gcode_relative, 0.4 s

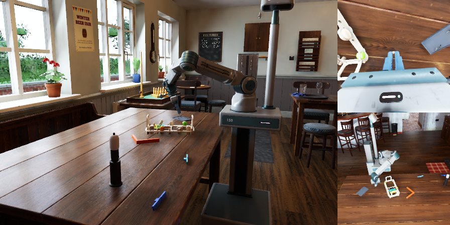R -17 -444 97, -9 31 -95, -96 -27 0, 6. Base. Camera 1695 92 444, -92 -33 -19, -34 94 0

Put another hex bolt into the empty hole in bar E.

G91 G1 X92.9 Y-4.4 Z5.2 A-19.5 B-5.3 C1.3 S3.5
